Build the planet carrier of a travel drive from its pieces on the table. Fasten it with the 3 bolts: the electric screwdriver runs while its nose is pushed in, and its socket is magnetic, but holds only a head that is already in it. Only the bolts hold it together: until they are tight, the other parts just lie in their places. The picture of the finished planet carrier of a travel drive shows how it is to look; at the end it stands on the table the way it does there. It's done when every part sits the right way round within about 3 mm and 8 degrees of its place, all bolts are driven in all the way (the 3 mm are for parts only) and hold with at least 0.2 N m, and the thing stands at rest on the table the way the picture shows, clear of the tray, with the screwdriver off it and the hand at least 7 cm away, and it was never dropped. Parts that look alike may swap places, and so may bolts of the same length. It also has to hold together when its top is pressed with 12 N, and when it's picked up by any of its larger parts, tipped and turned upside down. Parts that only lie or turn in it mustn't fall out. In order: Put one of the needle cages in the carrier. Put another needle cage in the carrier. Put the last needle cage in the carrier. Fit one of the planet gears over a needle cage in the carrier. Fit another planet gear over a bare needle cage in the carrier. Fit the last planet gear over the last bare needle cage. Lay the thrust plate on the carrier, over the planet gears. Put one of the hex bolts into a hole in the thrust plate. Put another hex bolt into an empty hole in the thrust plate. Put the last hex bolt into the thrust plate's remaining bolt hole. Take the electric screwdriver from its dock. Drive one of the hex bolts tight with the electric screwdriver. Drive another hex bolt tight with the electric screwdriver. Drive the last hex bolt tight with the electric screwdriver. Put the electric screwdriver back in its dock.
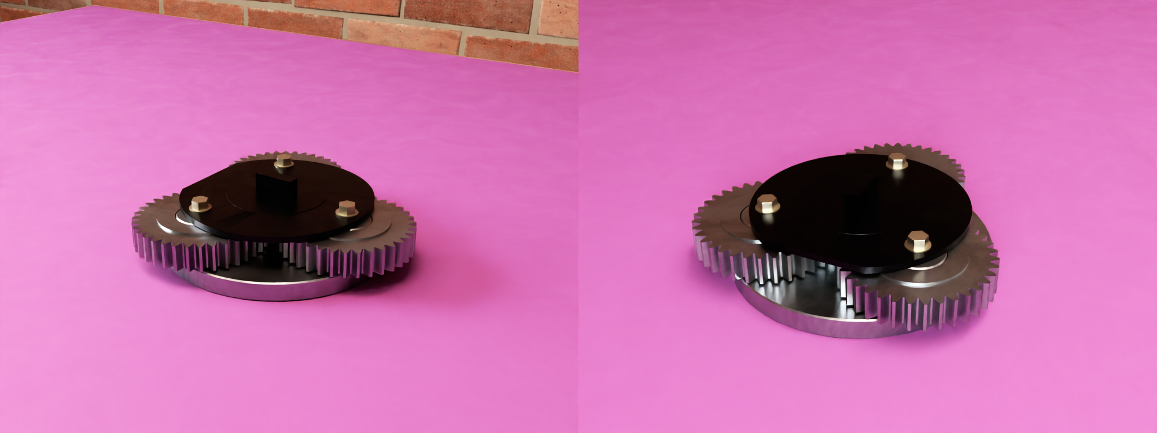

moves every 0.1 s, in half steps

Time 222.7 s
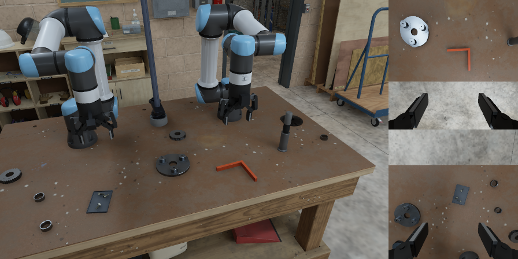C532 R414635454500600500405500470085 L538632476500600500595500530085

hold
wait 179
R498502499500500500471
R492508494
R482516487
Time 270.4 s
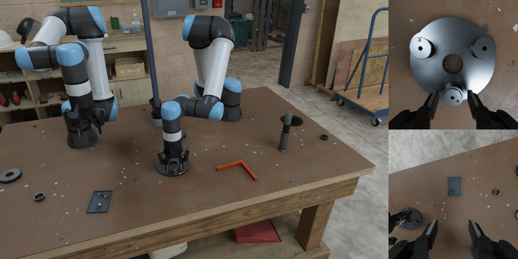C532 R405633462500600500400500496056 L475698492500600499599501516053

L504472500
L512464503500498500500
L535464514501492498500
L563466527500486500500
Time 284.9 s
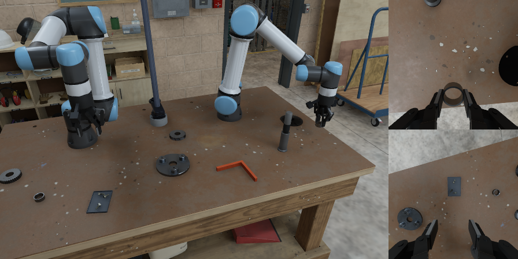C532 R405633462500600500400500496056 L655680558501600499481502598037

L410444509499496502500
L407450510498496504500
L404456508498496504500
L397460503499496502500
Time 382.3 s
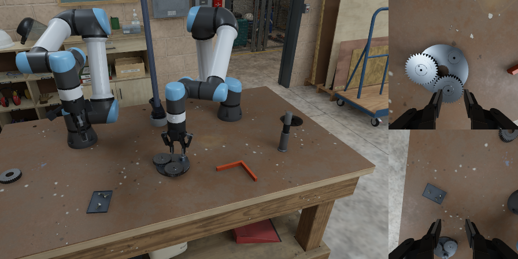C532 R390643474501600501446500584045 L482680500500600499598500481040

R403548515499468502500 L585470544
R403548515499468502500 L587478545
R402546512499470502500 L585484546
R402544512499470502500 L587488545
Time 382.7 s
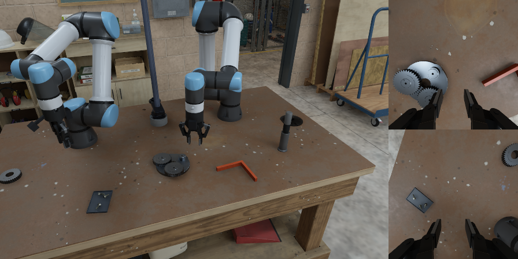C532 R368654477502600500428501569045 L500674509499600499598501481040

R401542514499468502500 L590490544
R403542515500468504500 L584492541
R404542517500470504500 L573494538
R406546518499470502500 L561494530
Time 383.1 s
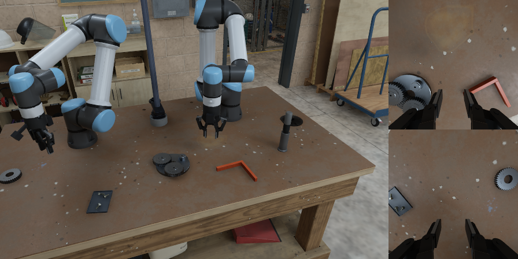C532 R347663480501600500413501550045 L518673518499600499598501481040

R408548519499470502500 L549494523
R406552518501468503500 L536496517
R407552516500468504500 L524496511
R407552514498470504500 L513498506
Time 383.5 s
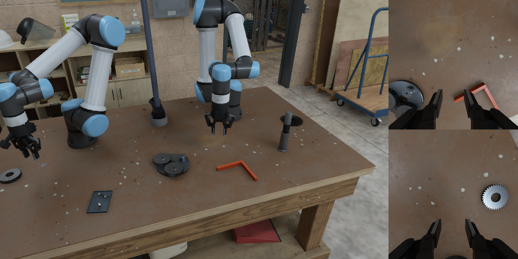C532 R327674484502600500404502528045 L526672522499600499598500481040

R408554513499470502500
R415554512501472503500
R426552512501474503500
R439544509500478504500
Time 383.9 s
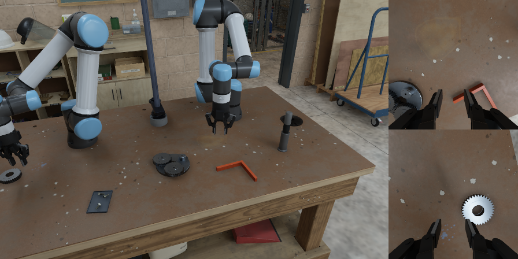C532 R309686487502600500400502507045 L527671522500600499598500481040

R453538507498482504500
R469532505499488502500
R485522504499492502500
R495512502
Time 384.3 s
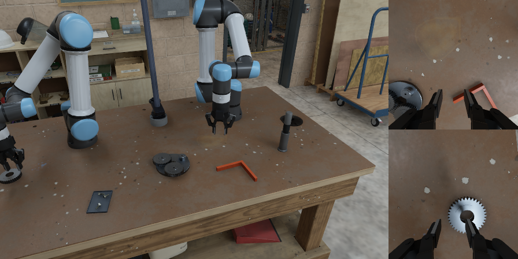C532 R302693488501600500400501497045 L527671522500600500598500481040

hold
hold
hold
hold
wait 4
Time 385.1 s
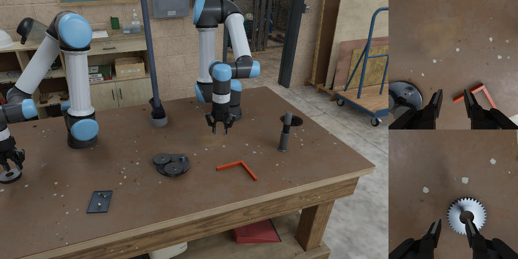C532 R302693489500600500400500496045 L527671522500600500598500481040

R498504499
R498508499502500501500
R500512500
R500512500
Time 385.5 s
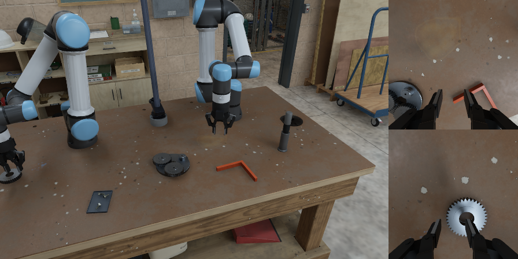C532 R301695488500600500400500496045 L527671522500600500598500481040

R502512501
R502512501
R499510502
R499510502
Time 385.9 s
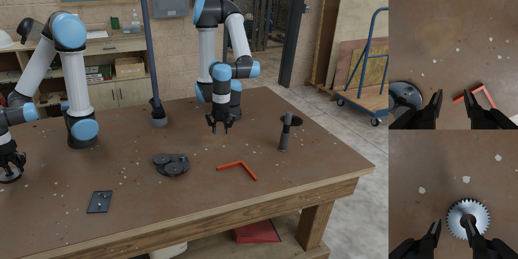C532 R301698489500600500400500496045 L527671522500600500598500481040

R500510500
R499510497
R499510497
R500508500
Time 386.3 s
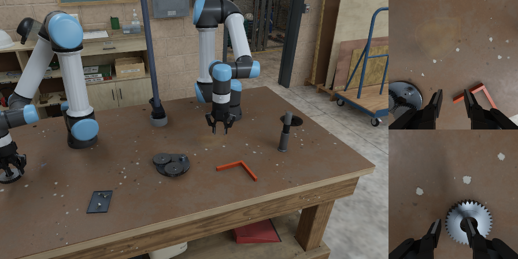C532 R301700488500600501400500496045 L527671522500600500598500481040

hold
R500502500
hold
hold
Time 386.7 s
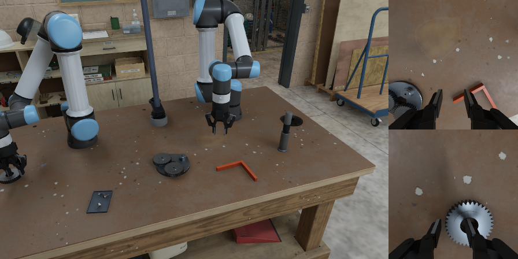C532 R301700489500600500400500496045 L527671522500600500598500481040

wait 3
R500500500500500500460
R500500500500500500460
R500500500500500500460
R500500500500500500490
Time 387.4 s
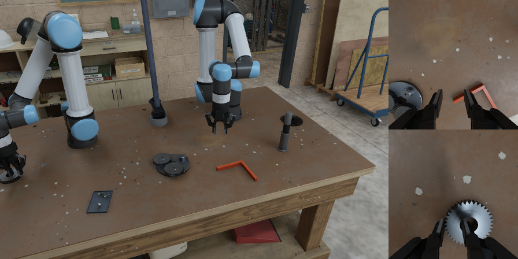C532 R301700489500600501400500496031 L527671522500600500598500481040

R500500500500500500490
R500500500500500500490
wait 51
R500492500
R503480499
R512466497499496502500
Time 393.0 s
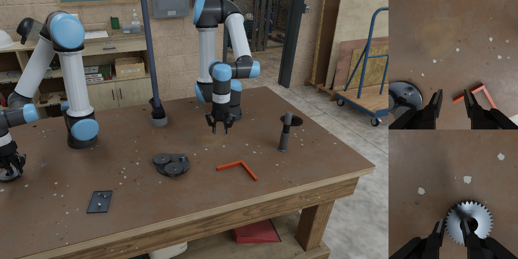C532 R302698489501600501400501496031 L527671522500600500598500481040

R527456495500492500500
R554456492498482499500
R579462490498474499500
R597470490498468499500
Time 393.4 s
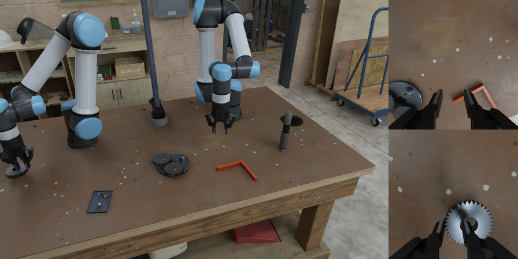C532 R316690487501600500402501481031 L527671522500600500598500481040

R604476489497466497500 L502500501
R608480490497466497500
R612482492497464497500 L500500500
R609484493497464497500
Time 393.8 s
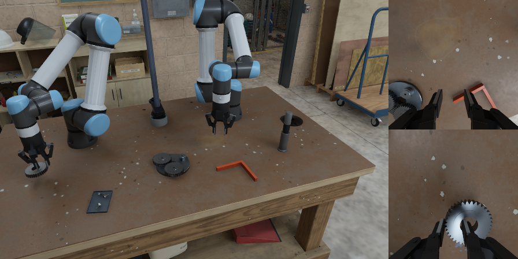C532 R339686485503600499410503456031 L527671522500600500598500481040

R609484493495466497500
R607488497495466497500
R611488498495464497500
R611488503495464496500
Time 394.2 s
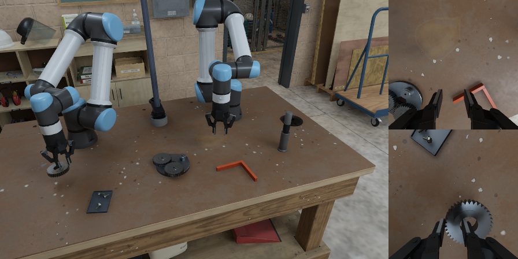C532 R363684485505600497425502434031 L527671522500600500598500481040

R609488506495466496500
R610488511495466497500
R609486513495464497500
R608486515495464497500
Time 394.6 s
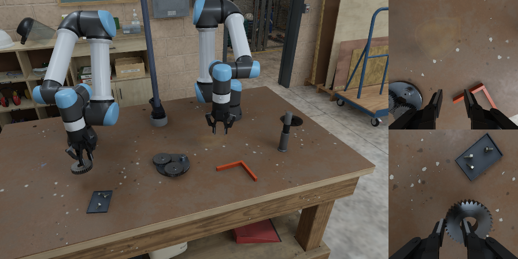C532 R386682487507600496444501417031 L527671522500600500598500481040

R609490517495466497500
R610494520495466497500
R604496522493466497500
R607496525493464497500
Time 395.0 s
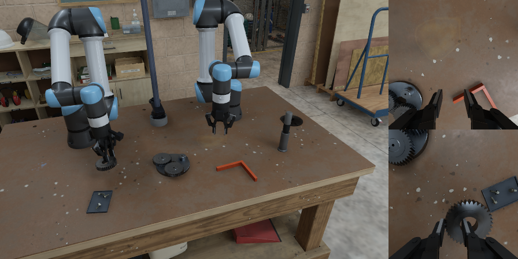C532 R409681492509599494467497406031 L527671522500600500598500481040

R607494530493466497500
R604496533495466497500
R602498536495464497500
R602502541493464497500
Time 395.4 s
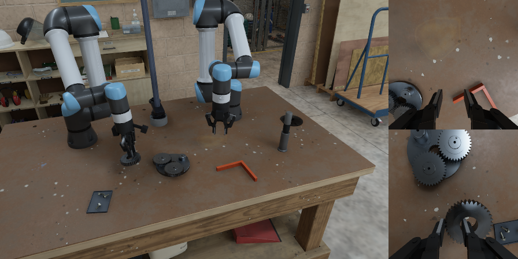C532 R432681499511599493493494400031 L527671522500600500598500481040

R602500543493466497500
R602502547493466497500
R600502546493466497500
R598504545492466498500
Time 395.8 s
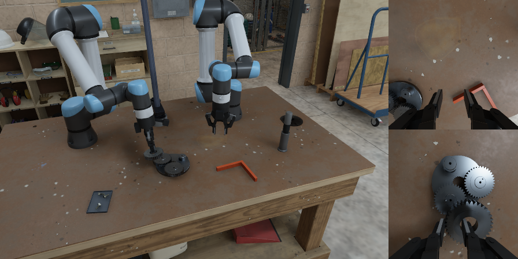C532 R453683509513599491518489402031 L527671522500600500598500481040

R594506544492466498500
R590514544493468497500
R581520540493472497500
R567522531495476497500
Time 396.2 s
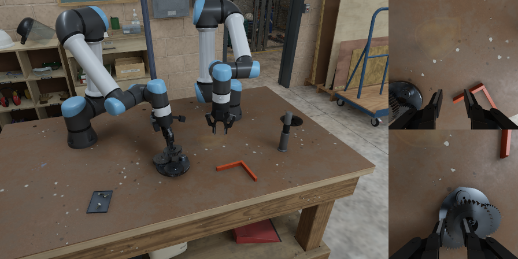C532 R471687518515598490540484410031 L527671522500600500598500481040

R553522524495480497500
R534518513496488498500
R517514506496492498500
hold
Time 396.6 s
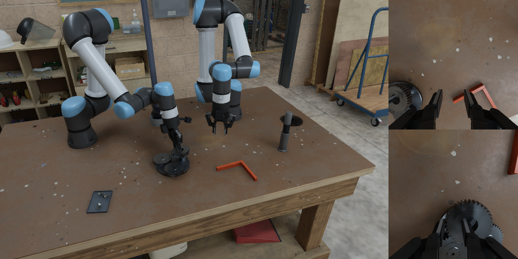C532 R477691521516598489547483414031 L527671522500600500598500481040

hold
hold
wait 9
R500498500
R500502500
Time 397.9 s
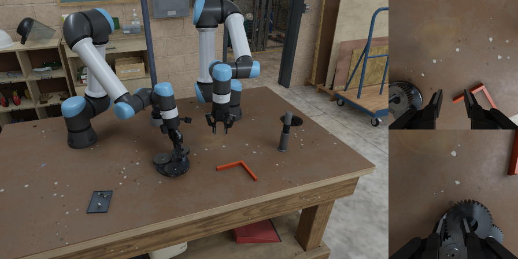C532 R478691521517598489547482414031 L527671522500600500598500481040

R500506500499500497500
R502506501
R502506501
R501506498
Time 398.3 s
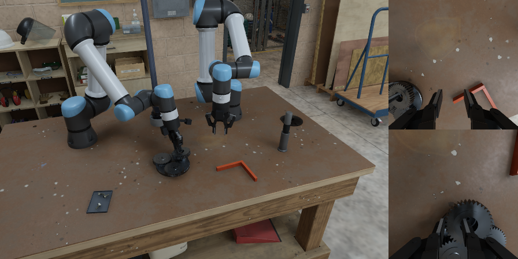C532 R478693521517598489547482414031 L527671522500600500598500481040

R501506498
R501504498
R503502499
R503502499
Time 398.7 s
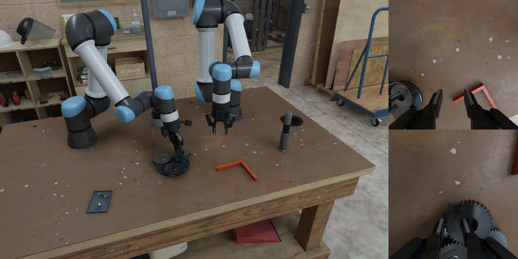C532 R478695520517598489547482414031 L527671522500600500598500481040

R503500499500500500500
R503498497503500503500
R505496498507500510500
R505494498508500512500
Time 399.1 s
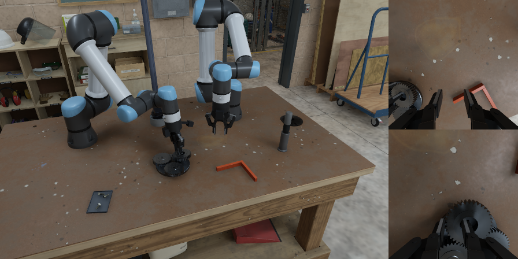C532 R479694520512599492547488413031 L527671522500600500598500481040

R503494497508498512500
R502496496508498512500
R502496496507500510500
R502496496505500509500
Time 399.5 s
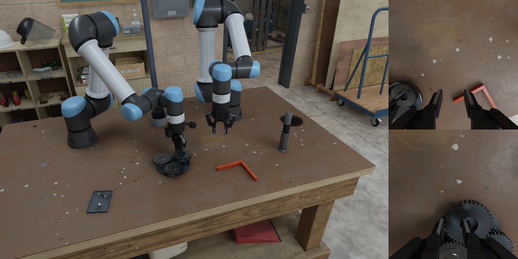C532 R479694520503600499549497413031 L527671522500600500598500481040

R501498498504500506500
R501498498501500503500
hold
hold
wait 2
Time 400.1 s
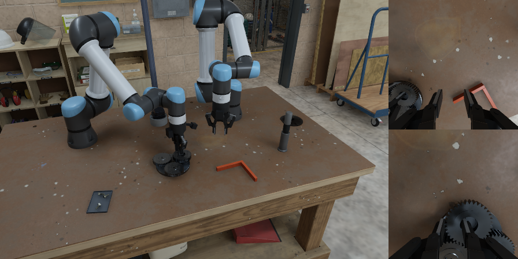C532 R479695520500600500549500413031 L527671522500600500598500481040

R501496498498500499509
R500500500499500502500
R500500500499500502514
R500500500500500500508
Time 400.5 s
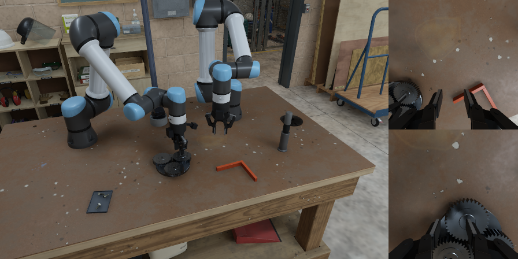C532 R479694519500600500549500413044 L527671522500600500598500481040

hold
hold
hold
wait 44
L502500501500500500490
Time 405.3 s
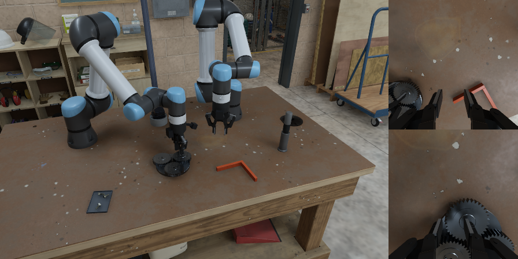C532 R479695519500600500549500413040 L527671522500600500598500481040

R502492501 L512502503500498500500
R500482500 L524502509500494500500
R494468495 L542502519500486500500
R482460487 L557504529500476500500
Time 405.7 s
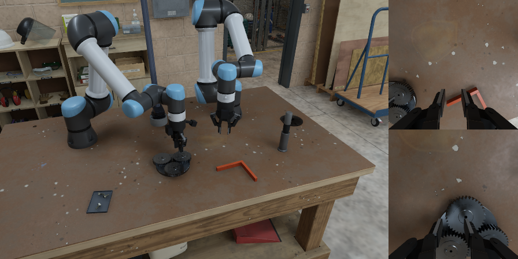C532 R478690519500600500549500413040 L534672525500600500599500489030

R462452472 L575508539500468500500
R443452456 L584510541500464500500
R434456443 L587508540501464498500
R427462433 L589506541501462498500
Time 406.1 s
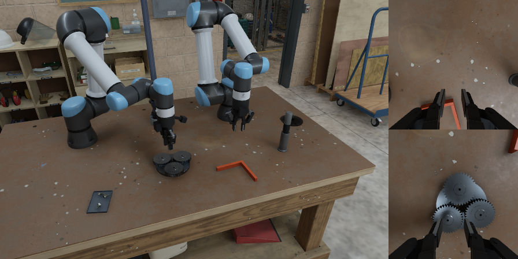C532 R466680509501600500549500413040 L552674534499600499599501515030

R421470433 L585508544501462498500
R417474431 L586510547501462498500
R417482431 L586508548501462498500
R420484430 L583508549501462498500
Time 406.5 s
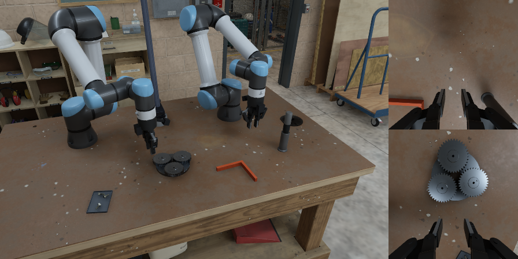C532 R448675494501600501549500413040 L571676544499600499590501543030

R422482435 L579510552503462497500
R425482439 L579512554503462497500
R428488442 L580512555501462498500
R435496446 L582512556501462498500
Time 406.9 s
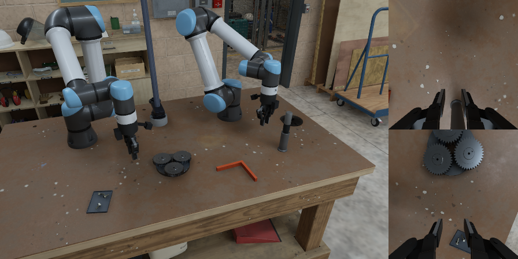C532 R433671481501600500549500413040 L588678556499600499574501567030

R447496453 L579512558503462499500
R460498464 L576512559503462499500
R473498477 L575514561502462496500
R484500486 L574516563502462496500
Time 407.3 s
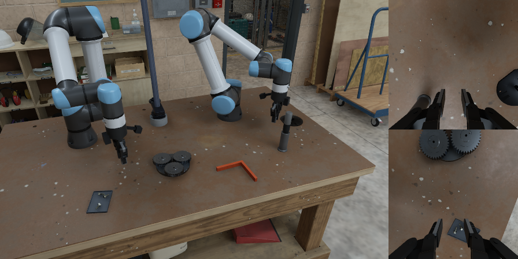C532 R425671474501600500549500413040 L604681569500600499552501585030

R492500494 L573516567501462498500
L569516569503462499500
L569516569503462499500
L568516567501464498500
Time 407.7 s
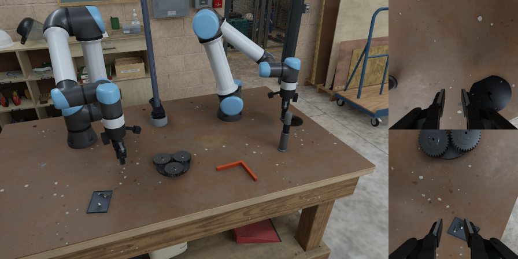C532 R424671474500600500549500413040 L620685584500600499526501597030

L567518569501462498500
L566520568503462499500
L563524564503464499500
L555524558501468498500
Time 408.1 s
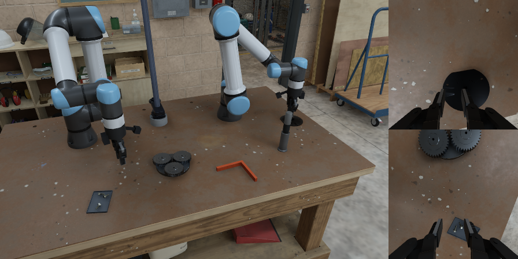C532 R424671474500600500549500413040 L633690598499600499499501600030

L543524546501474498500
L533522537503478499500
L519516522503486499500
L508512510501492498500
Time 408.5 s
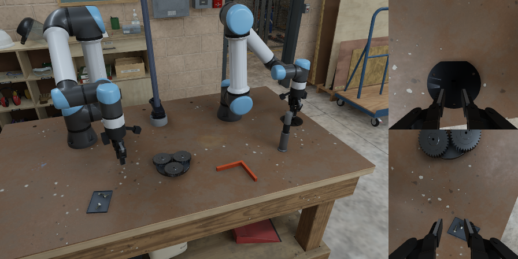C532 R424671474500600500549500413040 L639694605500600500485500599030

L504506502
hold
L500500500
hold
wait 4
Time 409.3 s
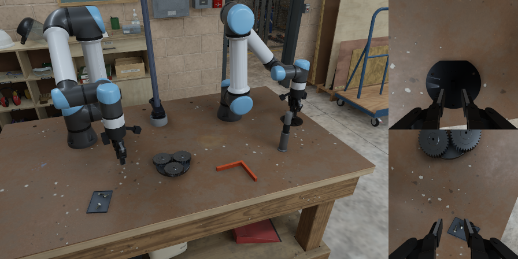C532 R424671474500600500549500413040 L639694605500600500484500599030

L500504500
L499508502
L499512502
L499510502500498500500
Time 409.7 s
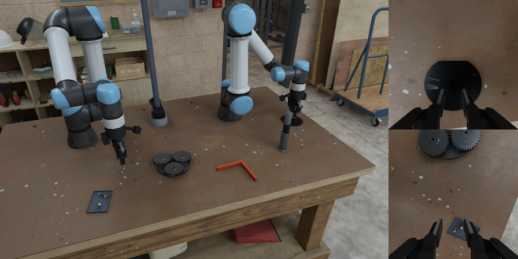C532 R424671474500600500549500413040 L639696606500600500484500599030

L497510501
L498510499
L501512498
L501514498
